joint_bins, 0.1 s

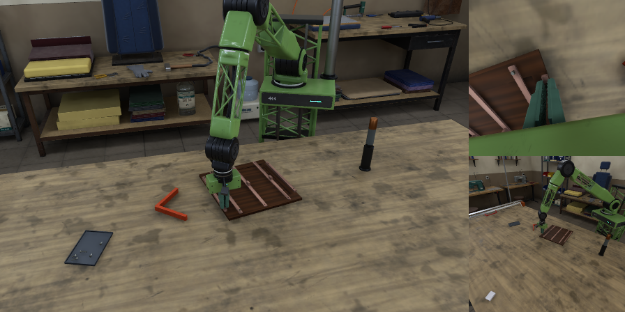R joints 11 56 102 1 21 137, 856 -152 16, 1 1 -100, 52 -85 0, 6. Torso joints 700. Base. Camera 1938 111 874, -85 -18 -50, -20 98 -1

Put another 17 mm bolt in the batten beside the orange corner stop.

128 128 128 128 128 153 0 128 128 128 128
